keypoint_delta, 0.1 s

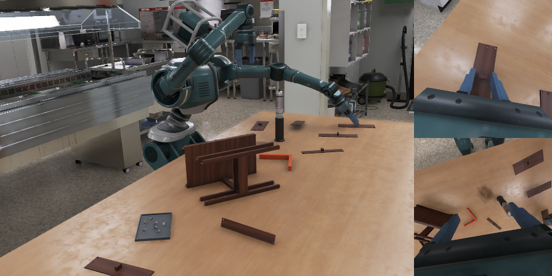R 154 226 1811, 0 100 0, 52 0 85, 110. L 711 573 2011, 59 79 -17, -28 1 -96, 34. Base. Camera 595, -2 29 96, 100 5 0

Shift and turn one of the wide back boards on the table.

R500500500 L499500500501500500501500500 B500500500
